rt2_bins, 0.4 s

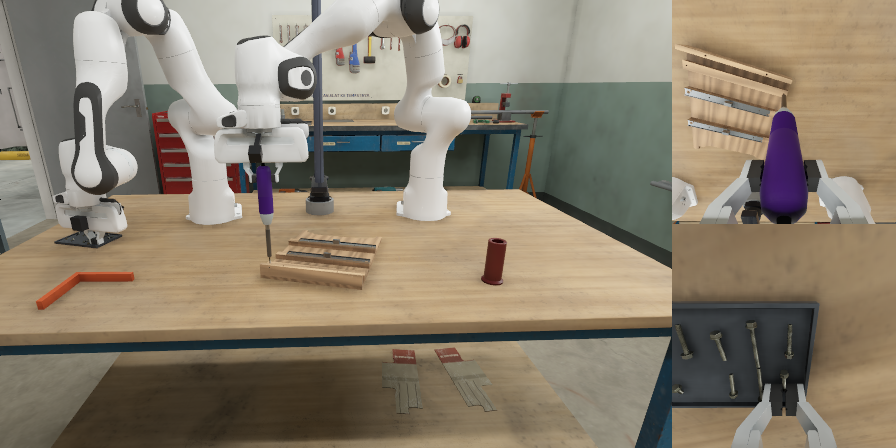R 284 -632 775, 2 0 -100, 29 96 0, 2. L 472 -122 993, 0 0 -100, 0 -100 0, 34. Camera 1343 5 1186, -94 4 -33, 4 100 0

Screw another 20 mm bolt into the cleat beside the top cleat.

0 127 128 128 128 128 128 255 128 128 128 128 128 128 255
